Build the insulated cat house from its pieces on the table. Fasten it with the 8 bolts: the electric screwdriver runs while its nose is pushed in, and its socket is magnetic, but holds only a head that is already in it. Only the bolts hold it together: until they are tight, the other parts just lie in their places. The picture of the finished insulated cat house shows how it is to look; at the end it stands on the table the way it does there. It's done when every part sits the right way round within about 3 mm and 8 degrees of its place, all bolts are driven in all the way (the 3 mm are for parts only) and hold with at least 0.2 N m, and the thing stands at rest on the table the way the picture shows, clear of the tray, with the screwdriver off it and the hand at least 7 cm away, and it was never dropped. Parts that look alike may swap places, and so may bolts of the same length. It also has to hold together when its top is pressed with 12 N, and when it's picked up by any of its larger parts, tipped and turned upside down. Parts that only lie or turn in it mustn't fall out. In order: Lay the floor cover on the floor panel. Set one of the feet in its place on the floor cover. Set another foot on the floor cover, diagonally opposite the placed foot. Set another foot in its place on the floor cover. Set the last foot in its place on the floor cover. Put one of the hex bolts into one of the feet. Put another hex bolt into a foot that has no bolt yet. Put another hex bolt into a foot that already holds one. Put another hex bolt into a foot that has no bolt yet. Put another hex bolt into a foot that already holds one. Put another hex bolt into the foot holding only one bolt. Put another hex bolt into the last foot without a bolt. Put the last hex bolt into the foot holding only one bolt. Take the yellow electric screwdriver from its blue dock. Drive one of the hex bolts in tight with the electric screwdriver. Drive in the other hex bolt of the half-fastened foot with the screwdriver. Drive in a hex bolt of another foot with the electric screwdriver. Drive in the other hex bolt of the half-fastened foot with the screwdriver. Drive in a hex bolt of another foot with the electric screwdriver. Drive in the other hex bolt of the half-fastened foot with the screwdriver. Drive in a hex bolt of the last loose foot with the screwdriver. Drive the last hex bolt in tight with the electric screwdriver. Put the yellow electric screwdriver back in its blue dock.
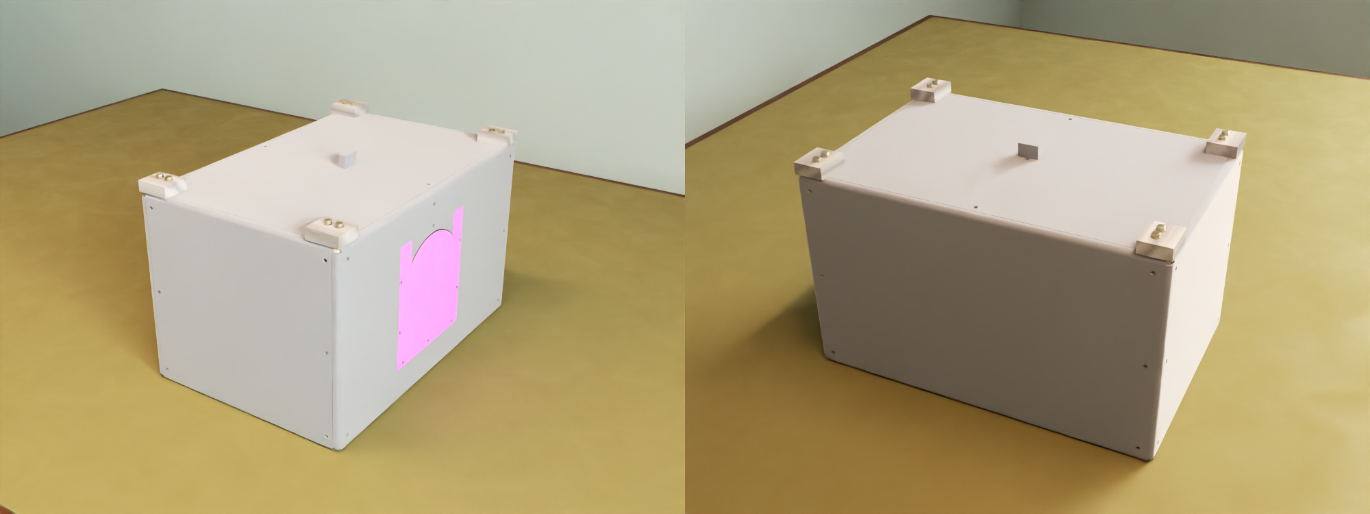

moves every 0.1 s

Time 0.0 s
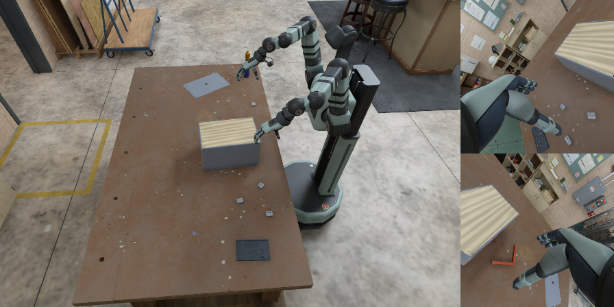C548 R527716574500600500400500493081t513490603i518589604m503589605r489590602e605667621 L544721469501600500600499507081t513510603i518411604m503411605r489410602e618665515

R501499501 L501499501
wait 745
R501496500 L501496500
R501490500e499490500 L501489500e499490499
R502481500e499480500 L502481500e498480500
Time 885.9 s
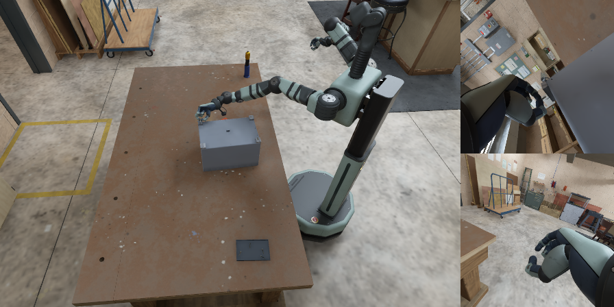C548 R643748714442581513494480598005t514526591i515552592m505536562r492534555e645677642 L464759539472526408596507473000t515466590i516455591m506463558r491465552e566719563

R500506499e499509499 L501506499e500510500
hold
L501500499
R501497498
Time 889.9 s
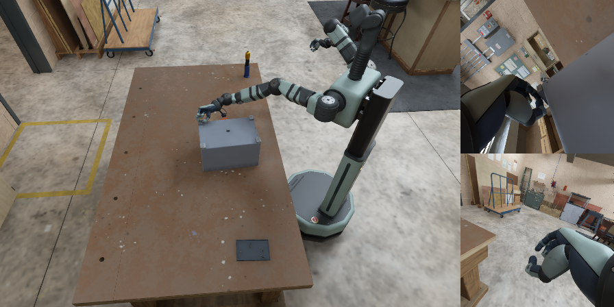C548 R643750714442581513494480598005t514526591i515552592m505536562r492534555e646679642 L464761539472526408596507473000t514466590i516456591m506463558r491465552e566721563

hold
hold
hold
L501499498t501500500i500501500
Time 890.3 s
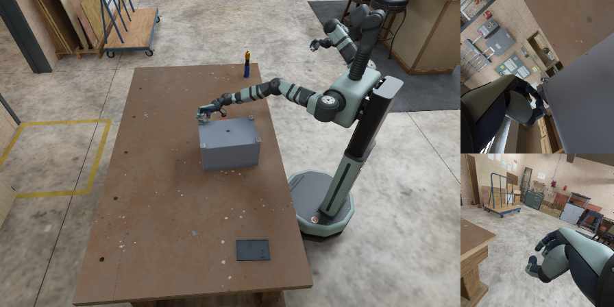C548 R643750714442581513495480598005t514526591i515552592m505536562r492534555e646679642 L464761539472526408596507473000t514466590i516456591m506463558r491465552e566721563

Lt500501500i500499500
hold
Lt500502500i500498500
Lt500504500i500495500m500500501r500500501
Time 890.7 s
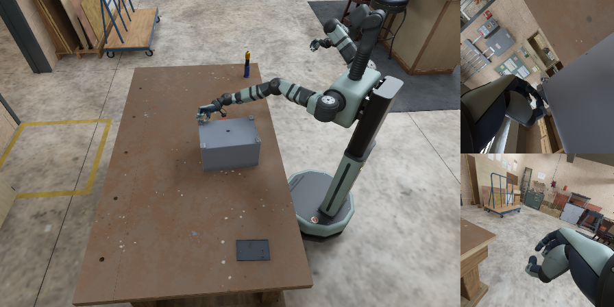C548 R643750714442581513494480598005t514526591i515552592m505536562r492534555e646679642 L464761539472526408596507473000t515467590i516455591m506463558r491465552e566721563

Lt500506500i499493500m500500503r500501502
Lr500501503
Lm500500503
Lr500500502
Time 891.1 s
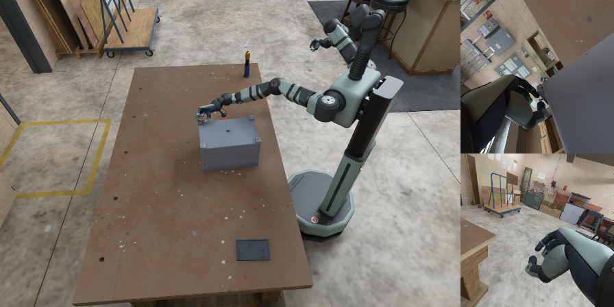C548 R643750714442581513494480598005t514526591i515552592m505536562r492534555e646679642 L464761539472526408596507473004t515473590i515448591m506463561r491466554e566721563

hold
hold
hold
hold
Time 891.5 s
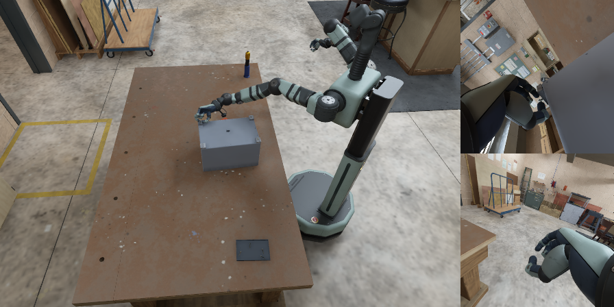C548 R643750714442581513494480598005t514526591i515552592m505536562r492534555e646679642 L464761539472526408596507473005t515473590i515448591m506463562r491466555e566721563

L501499500
L501499502
L502498504
L504496506
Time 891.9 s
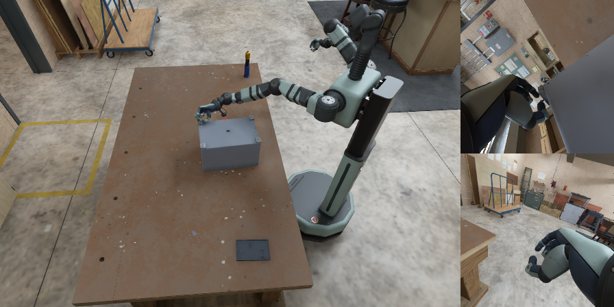C548 R643750714442581513494480598005t514526591i515552592m505536562r492534555e646679642 L464761540472526408596506473005t515473590i515448591m506463562r491466555e566721563

L504493508
L504490509
L503490507
L502494503
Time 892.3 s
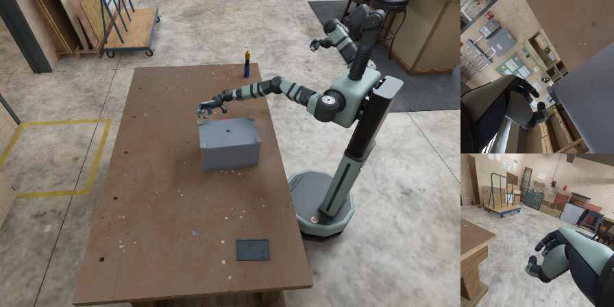C548 R643750714442581513495480598005t514526591i515552592m505536562r492534555e646679642 L465757544472526408596507473005t515473590i515448591m506463562r491466555e568720565

R500499498
hold
hold
hold
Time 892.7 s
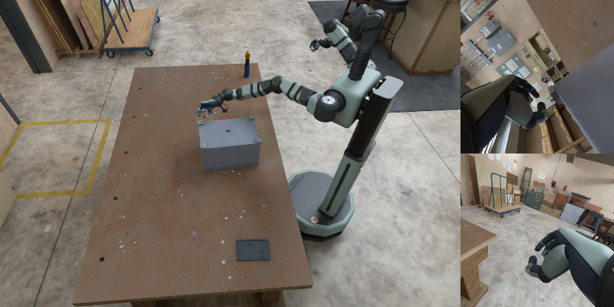C548 R643750714442581513494480598005t514526591i515552592m505536562r492534555e645679642 L465757544472526408596507473005t515473590i515448591m506463562r491466555e568720565

hold
hold
hold
hold
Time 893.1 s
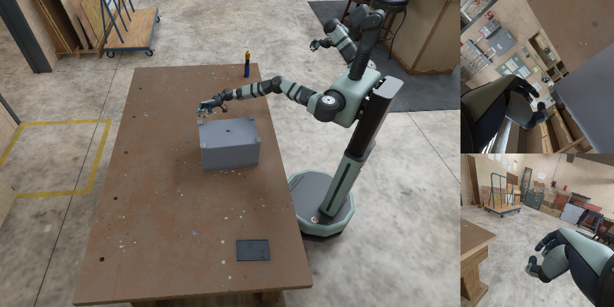C548 R643750714442581513494480598005t514526591i515552592m505536562r492534555e645679642 L465757544472526408596507473005t515473590i515448591m506463562r491466555e568720565

hold
hold
hold
hold
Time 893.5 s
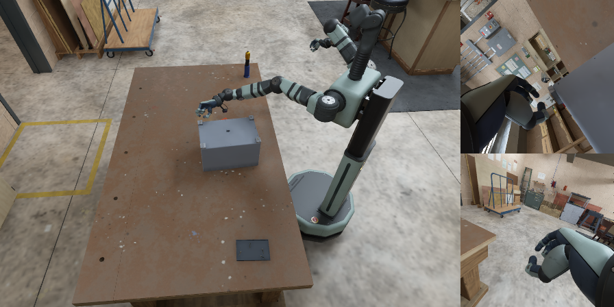C548 R643750714442581513494480598005t514526591i515552592m505536562r492534555e645679642 L465757544472526408596507473005t515473590i515448591m506463562r491466555e568720565

hold
hold
hold
hold
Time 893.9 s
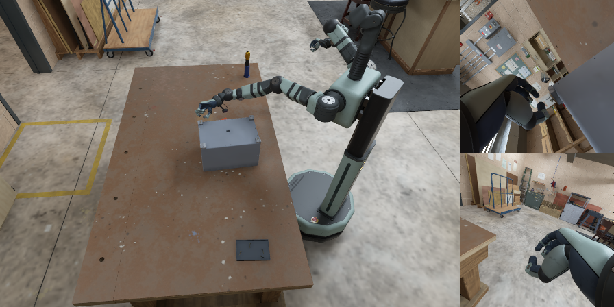C548 R643750714442581513494480598005t514526591i515552592m505536562r492534555e645679642 L465757544472526408596507473005t515473590i515448591m506463562r491466555e568720565

hold
hold
hold
hold
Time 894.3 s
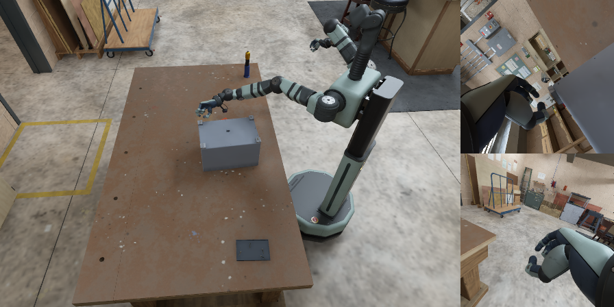C548 R643750714442581513494480598005t514526591i515552592m505536562r492534555e645679642 L465757544472526408596507473005t515473590i515448591m506463562r491466555e568720565

hold
hold
hold
hold
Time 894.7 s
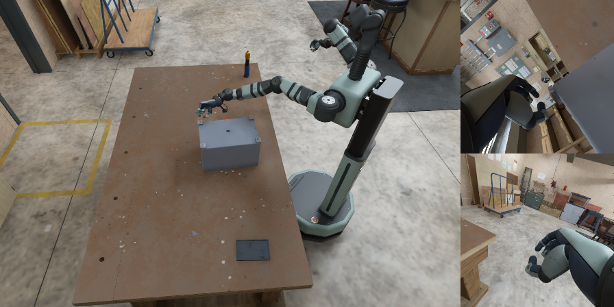C548 R643750714442581513494480598005t514526591i515552592m505536562r492534555e645679642 L465757544472526408596507473005t515473590i515448591m506463562r491466555e568720565

hold
hold
hold
hold
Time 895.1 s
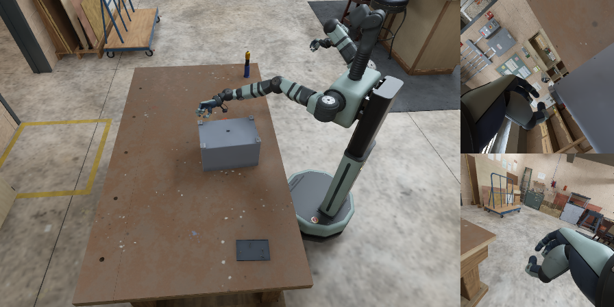C548 R643750714442581513494480598005t514526591i515552592m505536562r492534555e645679642 L465757544472526408596507473005t515473590i515448591m506463562r491466555e568720565

hold
hold
hold
hold
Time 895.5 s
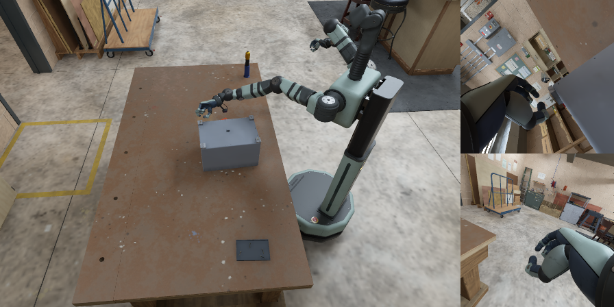C548 R643750714442581513494480598005t514526591i515552592m505536562r492534555e645679642 L465757544472526408596507473005t515473590i515448591m506463562r491466555e568720565

hold
hold
hold
hold
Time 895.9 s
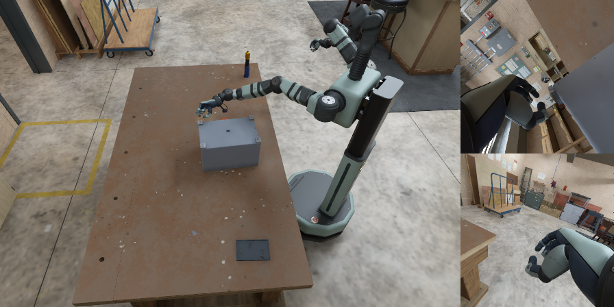C548 R643750714442581513494480598005t514526591i515552592m505536562r492534555e645679642 L465757544472526408596507473005t515473590i515448591m506463562r491466555e568720565

hold
hold
hold
hold
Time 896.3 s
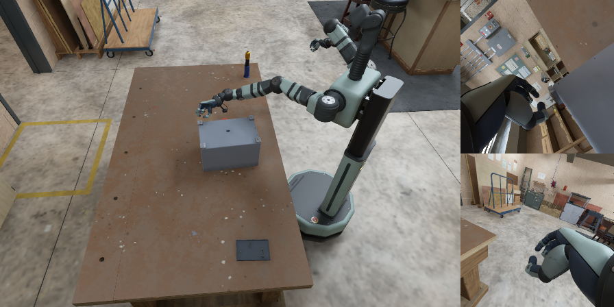C548 R643750714442581513494480598005t514526591i515552592m505536562r492534555e645679642 L465757544472526408596507473005t515473590i515448591m506463562r491466555e568720565

hold
hold
hold
hold
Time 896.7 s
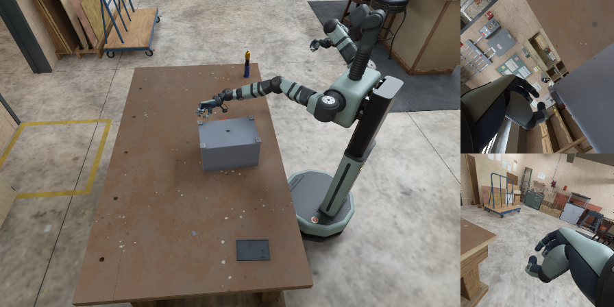C548 R643750714442581513494480598005t514526591i515552592m505536562r492534555e645679642 L465757544472526408596507473005t515473590i515448591m506463562r491466555e568720565

hold
hold
hold
hold
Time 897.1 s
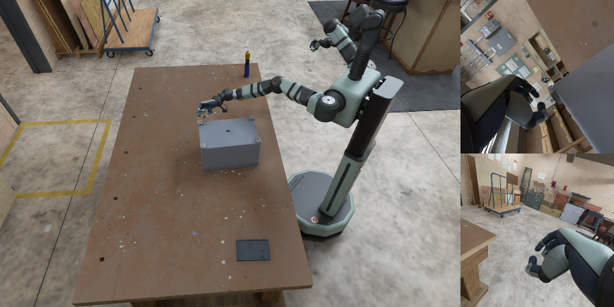C548 R643750714442581513494480598005t514526591i515552592m505536562r492534555e645679642 L465757544472526408596507473005t515473590i515448591m506463562r491466555e568720565

hold
hold
hold
hold
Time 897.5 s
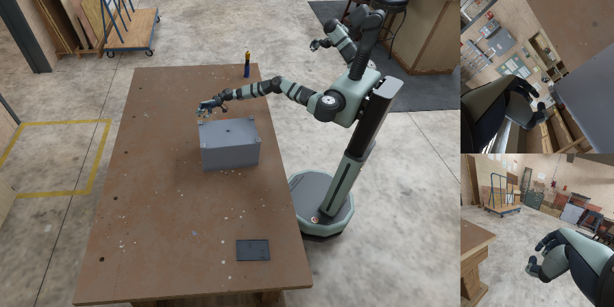C548 R643750714442581513494480598005t514526591i515552592m505536562r492534555e645679642 L465757544472526408596507473005t515473590i515448591m506463562r491466555e568720565

hold
hold
hold
hold
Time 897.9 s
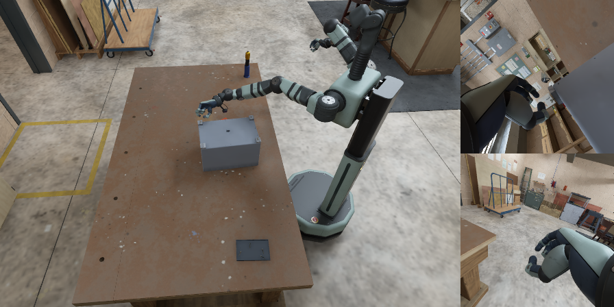C548 R643750714442581513494480598005t514526591i515552592m505536562r492534555e645679642 L465757544472526408596507473005t515473590i515448591m506463562r491466555e568720565

hold
hold
hold
hold
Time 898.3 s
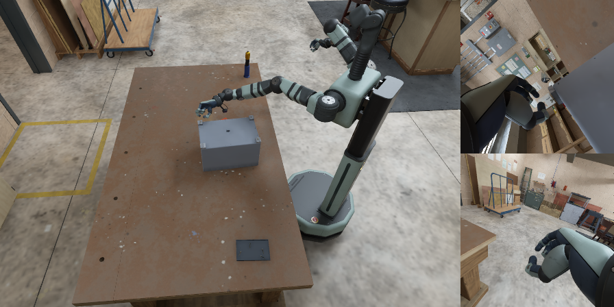C548 R643750714442581513494480598005t514526591i515552592m505536562r492534555e645679642 L465757544472526408596507473005t515473590i515448591m506463562r491466555e568720565

hold
hold
hold
hold
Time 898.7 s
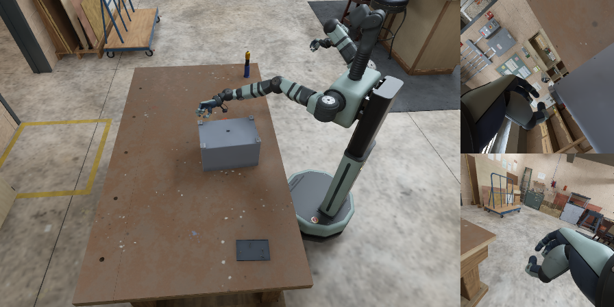C548 R643750714442581513494480598005t514526591i515552592m505536562r492534555e645679642 L465757544472526408596507473005t515473590i515448591m506463562r491466555e568720565

hold
hold
hold
hold
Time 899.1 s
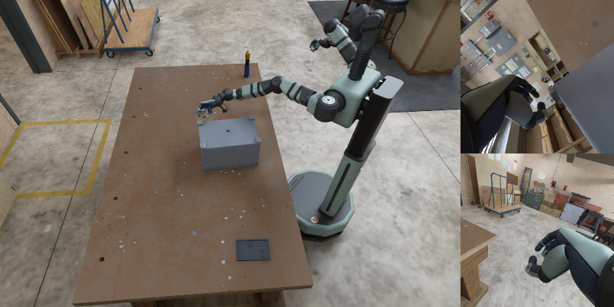C548 R643750714442581513494480598005t514526591i515552592m505536562r492534555e645679642 L465757544472526408596507473005t515473590i515448591m506463562r491466555e568720565

hold
hold
hold
hold
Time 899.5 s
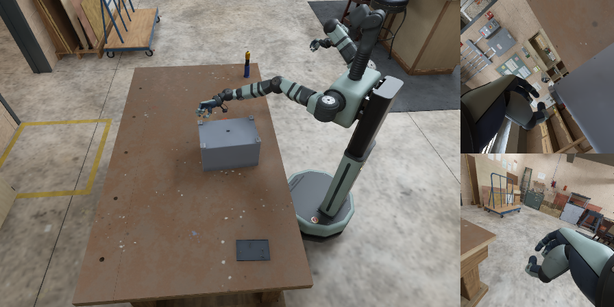C548 R643750714442581513494480598005t514526591i515552592m505536562r492534555e645679642 L465757544472526408596507473005t515473590i515448591m506463562r491466555e568720565

hold
hold
hold
hold
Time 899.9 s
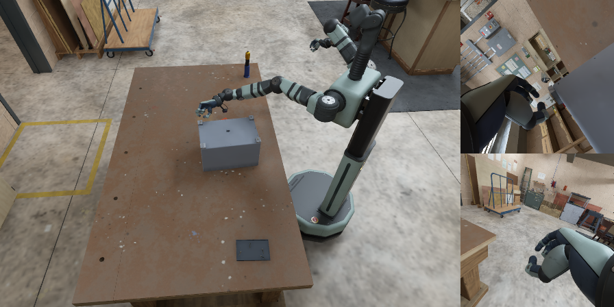C548 R643750714442581513494480598005t514526591i515552592m505536562r492534555e645679642 L465757544472526408596507473005t515473590i515448591m506463562r491466555e568720565

hold
hold
hold
hold
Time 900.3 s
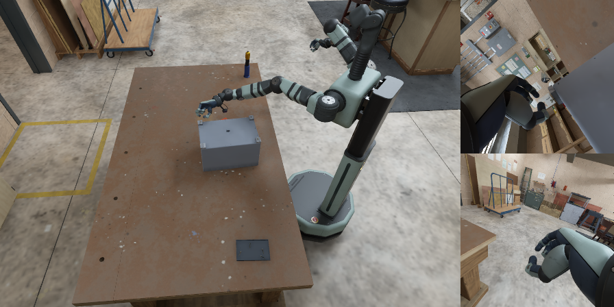C548 R643750714442581513494480598005t514526591i515552592m505536562r492534555e645679642 L465757544472526408596507473005t515473590i515448591m506463562r491466555e568720565

hold
hold
hold
hold
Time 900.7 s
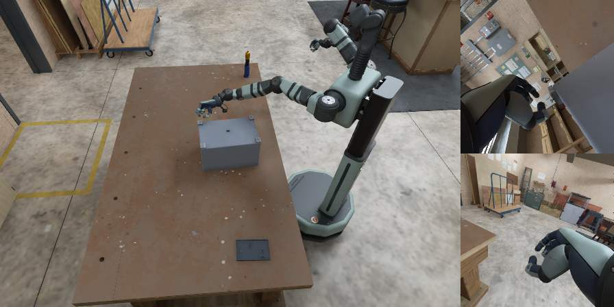C548 R643750714442581513494480598005t514526591i515552592m505536562r492534555e645679642 L465757544472526408596507473005t515473590i515448591m506463562r491466555e568720565

hold
hold
hold
hold
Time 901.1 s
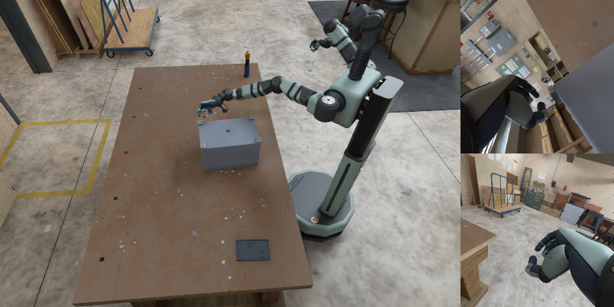C548 R643750714442581513494480598005t514526591i515552592m505536562r492534555e645679642 L465757544472526408596507473005t515473590i515448591m506463562r491466555e568720565

hold
hold
hold
hold
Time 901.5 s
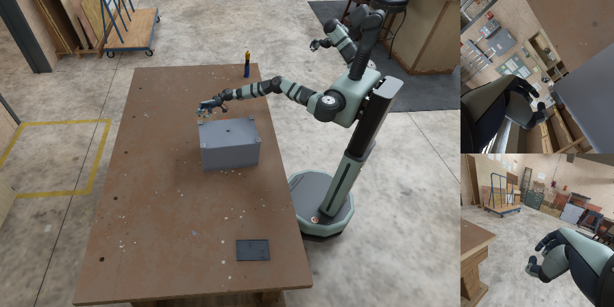C548 R643750714442581513494480598005t514526591i515552592m505536562r492534555e645679642 L465757544472526408596507473005t515473590i515448591m506463562r491466555e568720565

hold
hold
hold
hold
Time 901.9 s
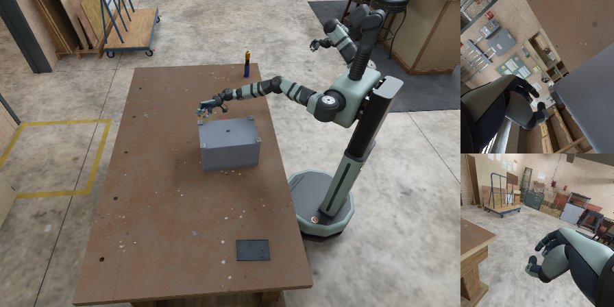C548 R643750714442581513494480598005t514526591i515552592m505536562r492534555e645679642 L465757544472526408596507473005t515473590i515448591m506463562r491466555e568720565

hold
hold
hold
hold
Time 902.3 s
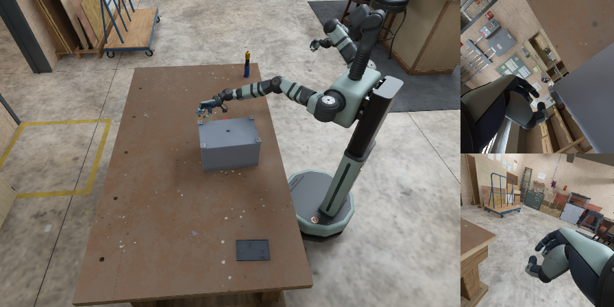C548 R643750714442581513494480598005t514526591i515552592m505536562r492534555e645679642 L465757544472526408596507473005t515473590i515448591m506463562r491466555e568720565

hold
hold
hold
hold
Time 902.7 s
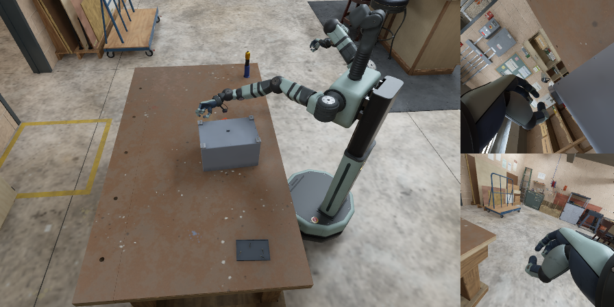C548 R643750714442581513494480598005t514526591i515552592m505536562r492534555e645679642 L465757544472526408596507473005t515473590i515448591m506463562r491466555e568720565

hold
hold
hold
hold
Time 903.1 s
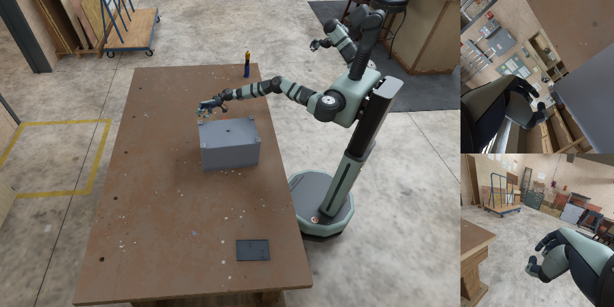C548 R643750714442581513494480598005t514526591i515552592m505536562r492534555e645679642 L465757544472526408596507473005t515473590i515448591m506463562r491466555e568720565

hold
hold
hold
hold
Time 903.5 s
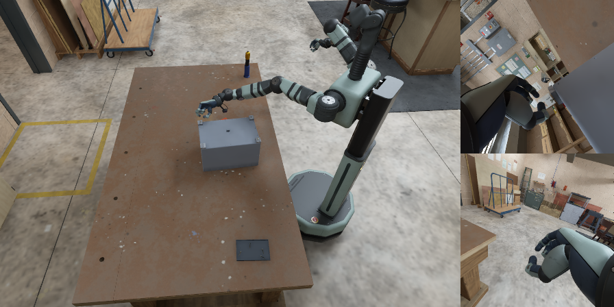C548 R643750714442581513494480598005t514526591i515552592m505536562r492534555e645679642 L465757544472526408596507473005t515473590i515448591m506463562r491466555e568720565

hold
hold
hold
hold
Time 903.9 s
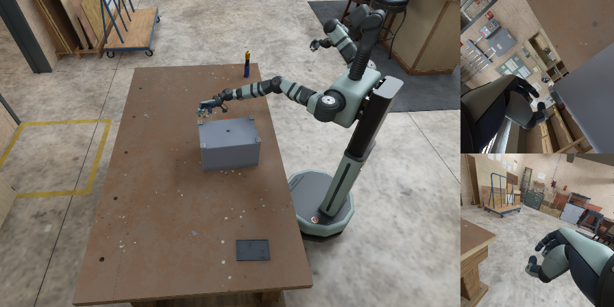C548 R643750714442581513494480598005t514526591i515552592m505536562r492534555e645679642 L465757544472526408596507473005t515473590i515448591m506463562r491466555e568720565

hold
hold
hold
hold
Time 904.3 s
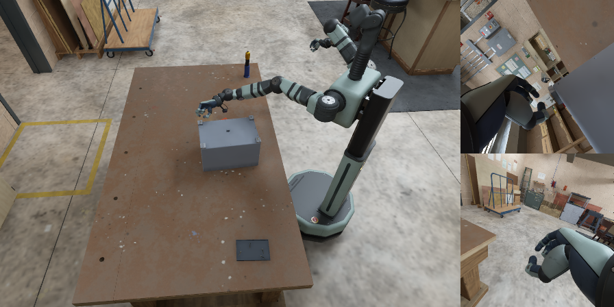C548 R643750714442581513494480598005t514526591i515552592m505536562r492534555e645679642 L465757544472526408596507473005t515473590i515448591m506463562r491466555e568720565

hold
hold
hold
hold
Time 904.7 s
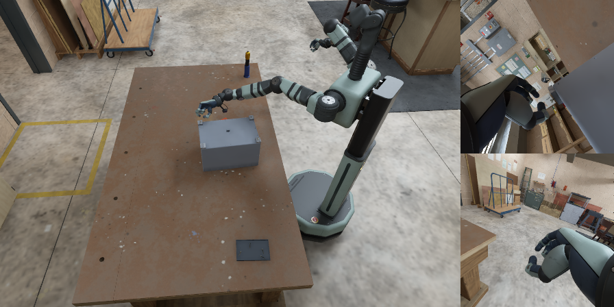C548 R643750714442581513494480598005t514526591i515552592m505536562r492534555e645679642 L465757544472526408596507473005t515473590i515448591m506463562r491466555e568720565

hold
hold
hold
hold
